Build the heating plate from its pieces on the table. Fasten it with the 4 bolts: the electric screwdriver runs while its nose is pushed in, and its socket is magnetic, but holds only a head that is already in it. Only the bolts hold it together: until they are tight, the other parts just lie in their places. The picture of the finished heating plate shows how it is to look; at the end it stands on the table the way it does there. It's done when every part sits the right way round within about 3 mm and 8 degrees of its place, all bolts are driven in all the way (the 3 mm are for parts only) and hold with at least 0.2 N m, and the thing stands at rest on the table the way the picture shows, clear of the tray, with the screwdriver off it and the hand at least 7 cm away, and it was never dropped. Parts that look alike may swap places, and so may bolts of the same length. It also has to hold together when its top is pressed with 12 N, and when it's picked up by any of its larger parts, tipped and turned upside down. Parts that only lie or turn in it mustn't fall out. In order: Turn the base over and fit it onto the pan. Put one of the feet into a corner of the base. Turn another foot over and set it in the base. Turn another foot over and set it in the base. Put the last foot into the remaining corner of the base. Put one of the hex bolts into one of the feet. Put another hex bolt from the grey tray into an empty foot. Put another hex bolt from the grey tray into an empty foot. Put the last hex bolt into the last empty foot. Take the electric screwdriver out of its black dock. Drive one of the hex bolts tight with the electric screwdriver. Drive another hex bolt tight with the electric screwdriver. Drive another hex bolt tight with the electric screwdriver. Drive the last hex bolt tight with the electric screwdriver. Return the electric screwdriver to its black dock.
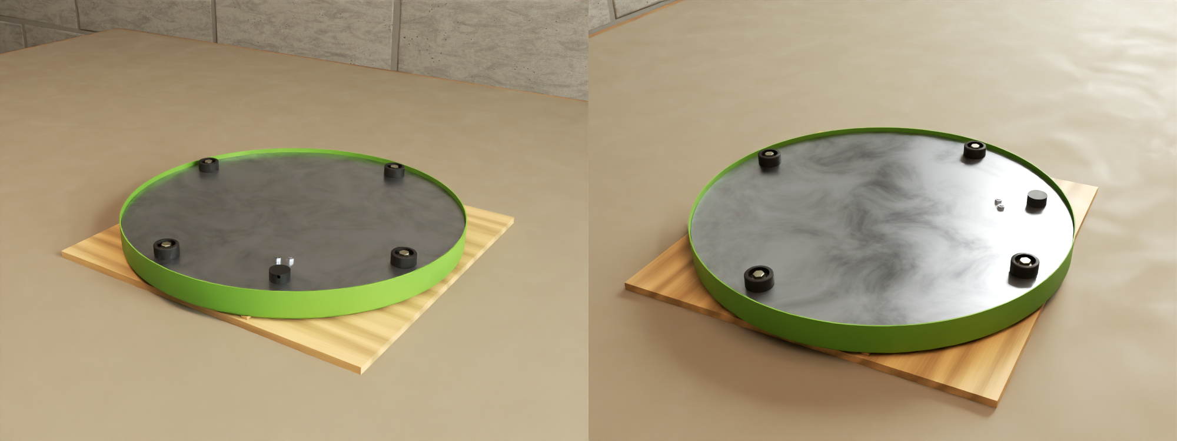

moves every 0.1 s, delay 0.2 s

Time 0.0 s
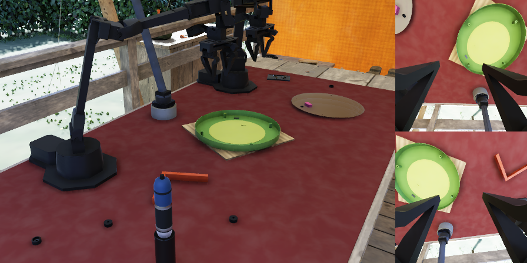C526 R515584518498600500445499417066 L554585575500600502444501417066

R500491500501500497500 L500491500497500500500
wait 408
L500492501
hold
hold
hold
hold
hold
hold
hold
hold
hold
hold
hold
hold
hold
hold
hold
hold
hold
hold
hold
hold
hold
hold
hold
hold
hold
hold
hold
hold
hold
hold
hold
hold
hold
hold
hold
hold
hold
hold
hold
hold
hold
hold
hold
hold
hold
hold
hold
hold
hold
hold
hold
hold
hold
hold
hold
hold
hold
hold
hold
hold
hold
hold
hold
hold
hold
hold
hold
hold
hold
hold
hold
hold
hold
hold
hold
hold
hold
hold
hold
hold
hold
hold
hold
hold
hold
hold
hold
hold
hold
hold
hold
hold
hold
hold
hold
hold
hold
hold
hold
hold
hold
hold
hold
hold
L501491502
L506492505497497500500
L513495509496494500497
L523501515496489500500
L533506521496484499494
L542514525496480500500
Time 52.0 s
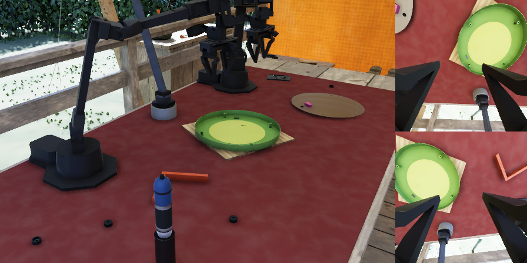C526 R515584518498600500445499417066 L556586577500600502447501415063

L548520528496477500496
L552524530496476500500
L553525531497475500497
L552526531497476499500
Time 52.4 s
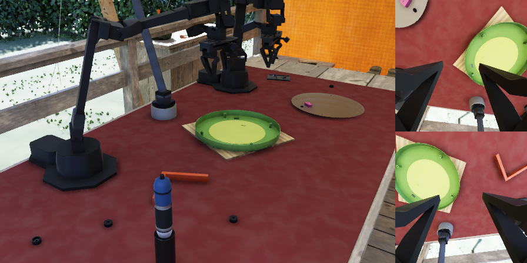C526 R515584518498600500445499417066 L570595584499600501467501406055

L551527530497476499497
L551530530498476499500
L551532529498475500500
L551532530499475500500
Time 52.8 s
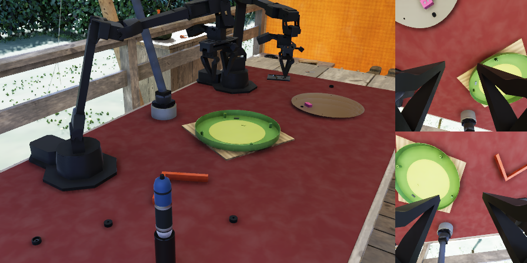C526 R515584518498600500445499417066 L586606594498600501492501400049

L551533529499476500500
L550534529499477500500
L547533527499478500503
L541533524499481500500
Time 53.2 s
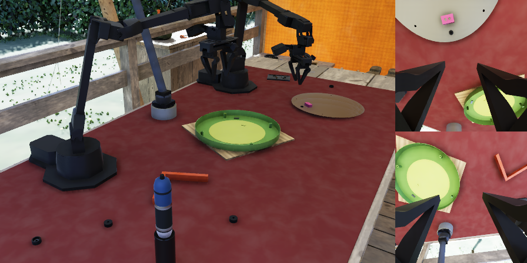C526 R515584518498600500445499417066 L601617603498600500518501402049

L532532520499486500496
L522530513
L513527508499496499500
L508522504
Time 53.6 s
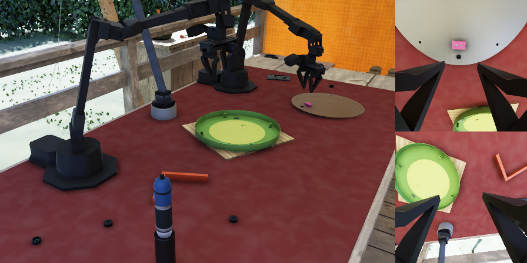C526 R515584518498600500445499417066 L612628610497600500535501406048

L505516502
L504510502
L503505502
hold
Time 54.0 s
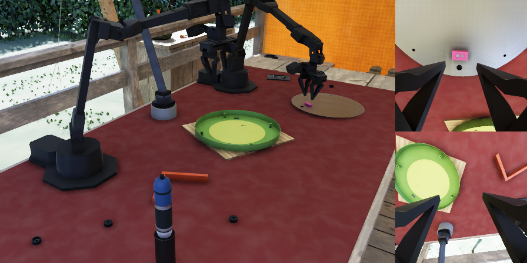C526 R515584518498600500445499417066 L614635611498600500536501407048

hold
hold
hold
hold
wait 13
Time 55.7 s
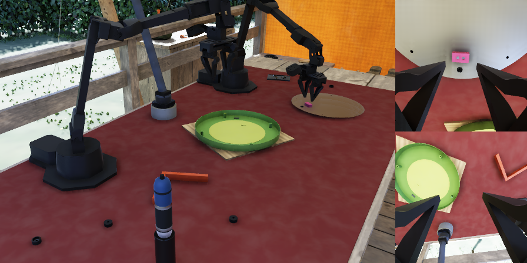C526 R515584518498600500445499417066 L614636611498600500536501407048

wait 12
L503497500
hold
L503499500
L504500501
L504504501
L505508502
L505510502
L505511502
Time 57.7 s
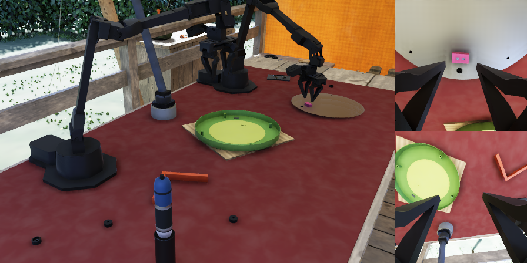C526 R515584518498600500445499417066 L614637611498600500536501407048

L505509502
L504507502
L504505502
hold
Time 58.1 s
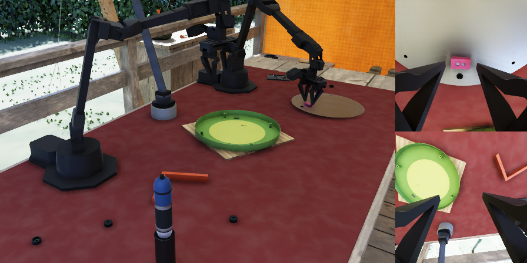C526 R515584518498600500445499417066 L615641611498600500536501407048

L503501501
hold
hold
L503498500499500499460
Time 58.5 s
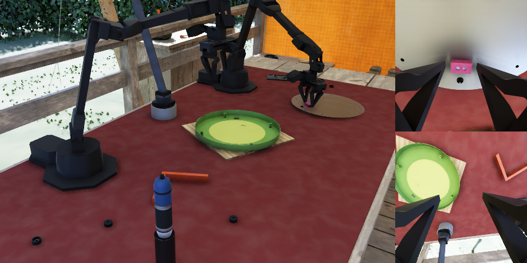C526 R515584518498600500445499417066 L615643612498600500536501407048

L503497500499500499460
L503497501499500499460
L502497501499500500464
hold
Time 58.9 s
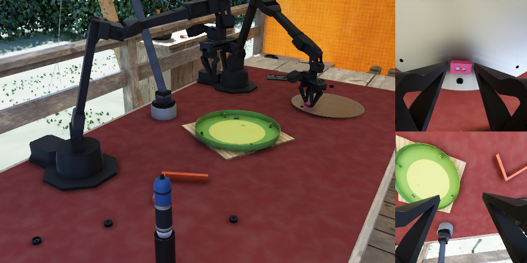C526 R515584518498600500445499417066 L615643612498600500536500407031

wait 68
R499489499 L503495500499499499500
R498481499501498494500 L505490498498499499500
R497471498502497490497 L507483496497499499500
R497457498503494485500 L509475495495499500500
R496446497505492480500 L510468493494498503500
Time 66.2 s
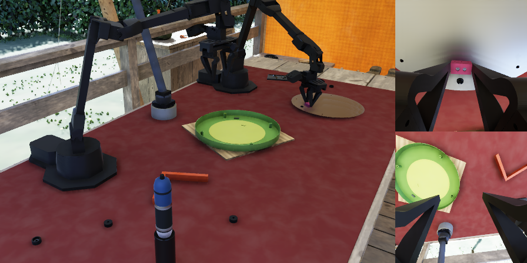C526 R515584518498600500445499416066 L615643612497600499536500407029

R496441495505491477500 L512464492493497506500
R496438494506491475495 L514459490492495510500
R495439493506491474500 L516453486491493513500
R495442493506490474500 L515449483489492516500
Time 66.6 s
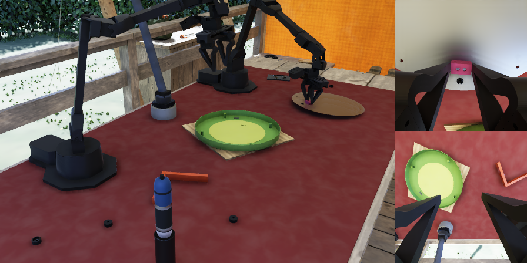C526 R514572518515599504453510412059 L616638611490599497537501407029

R495446494506490473500 L512446481488491518500
R496449495506490473495 L506444479487491519500
R495453495506490474500 L500443478487492519500
R495456495506490474500 L497444477486492520500
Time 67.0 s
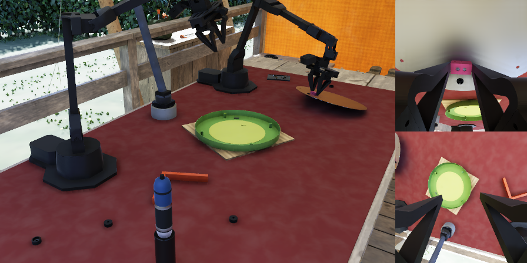C526 R514558516538592512468525409054 L619626607473595487545500410029

R495460495506490474500 L497445477486493520500
R495463495506491474495 L501447480485493519500
R496466494506491474500 L506449484484492519500
R496469494506491474497 L513452489484492518500
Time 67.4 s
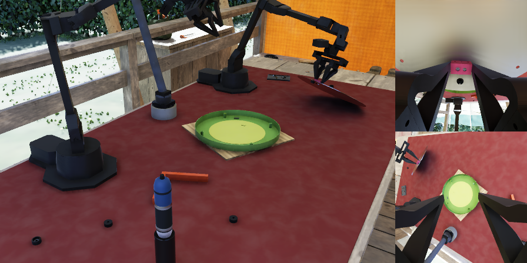C526 R514547516558579523487536408049 L619612602454585473553502415029

R496473494506491474500 L521454495483491517500
R496476494506491474500 L527456500483490516500
R496480494507491474500 L532458504483489515500
R496483494507491474495 L534459508482489515500
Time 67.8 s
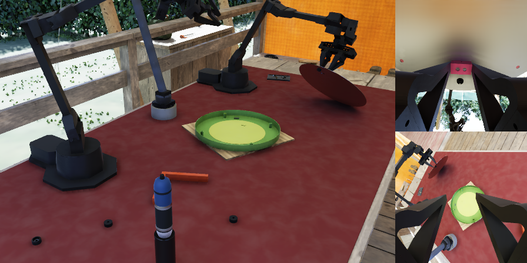C526 R513540515572561534508541409045 L623601600442569458560502420029

R496486494507492474500 L534461512482489514500
R496489494508492475500 L534462516481489513500
R496493494508492475500 L534465520481488513500
R496497492508492475495 L533467523480488512500
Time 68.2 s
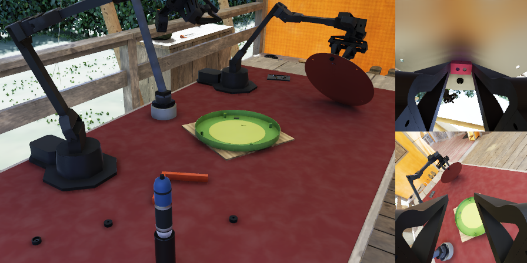C526 R513538513580539545529540413040 L634593603437551441570503428029

R496500492509492476500 L532469526480488511500
R497504492509492476500 L531472529480488511500
R498508492509492477500 L528475531480488511500
R499513492509492477500 L523473531480488509500
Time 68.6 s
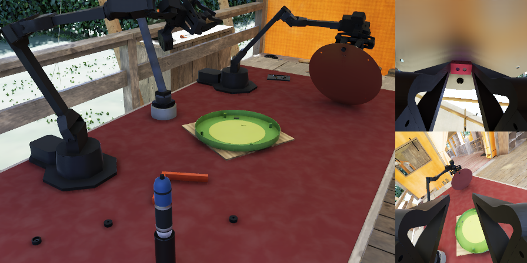C526 R513540512582516556549534419035 L645588610440529425579502438029

R501518492509492478500 L513463526480488506500
R501522492509491478500 L501454515482488502500
R501524491509491477500 L485446498486488499500
R500528491508491477500 L469438482489489495500
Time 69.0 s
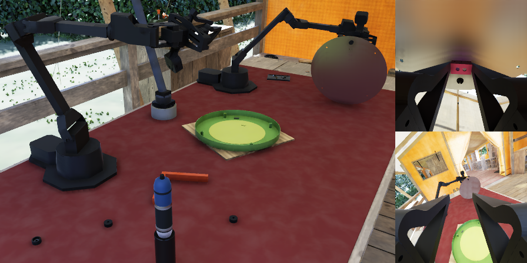C526 R513546510576493564564524427035 L652585619449508415586504449029

R500531490507492477500 L457439470492489494500
R500534491507492477500 L450446462493489495500
R500536493506492477500 L447454458494488496500
R500535496505492479500 L446460458495488496500
